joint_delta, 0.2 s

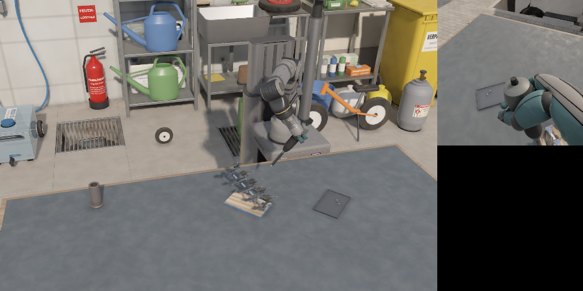R joints 26 24 -10 65 36 95 -16, 461 -120 1038, -38 57 -73, 90 3 -44, 0, tips 13 31 103, 18 45 104, 4 42 104. Torso joints 429. Base. Camera 1722 -810 1843, -82 25 -52, 28 96 1

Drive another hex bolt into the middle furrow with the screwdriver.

R551501487487573481536499t501503499i499496499m500499499 B500500500
